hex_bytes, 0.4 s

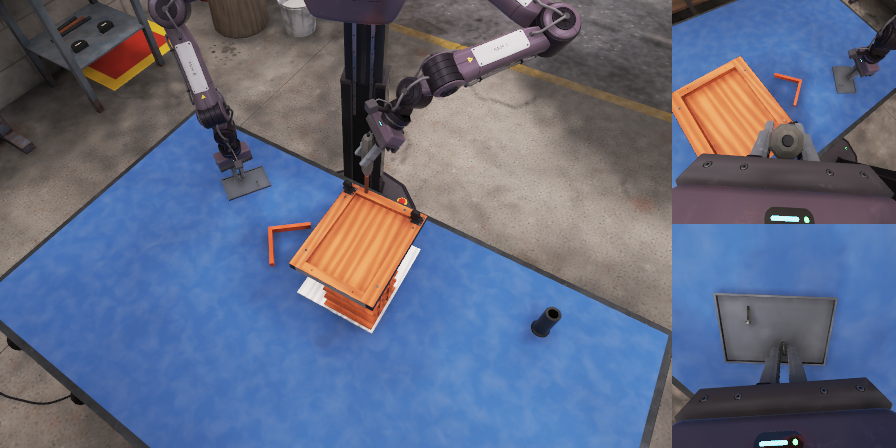R -371 1171 1005, 0 100 1, -86 0 -51, 11. L 36 863 793, -56 81 -17, -29 0 96, 29. Base. Camera 1186, -3 83 56, 100 4 0

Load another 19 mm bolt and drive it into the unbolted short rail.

800800800800800800E787FA800801800800800FFB800800800
